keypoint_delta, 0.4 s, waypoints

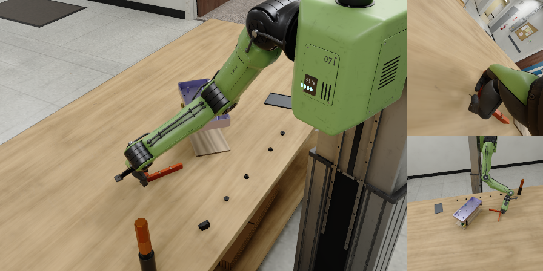R -236 925 1047, 19 97 13, -50 -2 86, 3, tips 18 34 106, 18 60 108, 6 43 74, -10 40 66. Base. Camera 937, -2 58 81, 100 4 0

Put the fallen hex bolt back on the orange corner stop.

R499517503504499491501500499t500501500i500500500m500500499r500500500 B500500500
